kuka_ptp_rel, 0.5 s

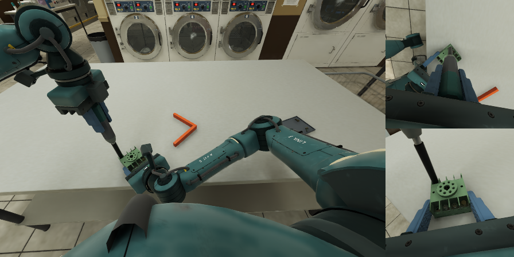R joints 60 18 -102 119 -8 -75 -94, 408 78 20, 77 44 -45, 50 -87 0, 65. L joints 91 33 -74 101 -85 106 136, 441 119 188, -1 0 -100, 92 -38 -1, 28. Torso joints 284. Base. Head -17 46. Camera 105 -24 453, 66 -21 -72, -30 -95 0

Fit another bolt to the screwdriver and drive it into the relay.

R: PTP_REL {A1 0.06, A2 -0.02, A3 -0.06, A4 0.10, A5 -0.03, A6 -0.12, A7 0.05}
R: GRIP(54.9)
L: PTP_REL {A1 2.87, A2 0.25, A3 -2.49, A4 -0.22, A5 2.14, A6 -1.36, A7 -0.01}
L: GRIP(0.0)
